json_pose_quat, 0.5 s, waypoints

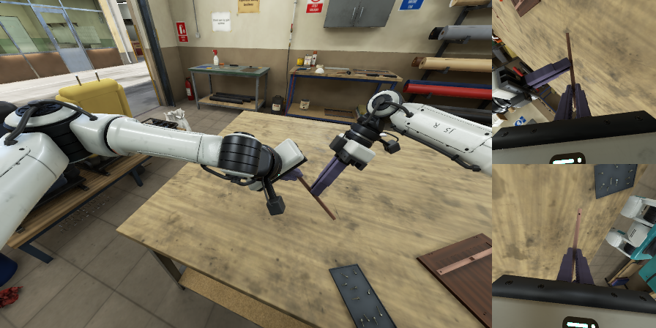R 520 -121 972, -24 39 -89, -96 3 27, 8. L 521 -53 1018, 62 -47 -63, -18 70 -70, 8. Base. Camera 154 17 1332, 77 15 -62, 20 -98 0
{"right": {"position": [0.520, -0.121, 0.972], "rotation": [0.045, -0.656, 0.716, 0.233], "gripper": 0.008}, "left": {"position": [0.521, -0.053, 1.018], "rotation": [0.278, -0.205, 0.878, -0.331], "gripper": 0.008}, "base": [0.000, 0.000, 0.000]}

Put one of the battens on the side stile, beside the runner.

{"right": {"gripper": 0.000}, "left": {"gripper": 0.032}}
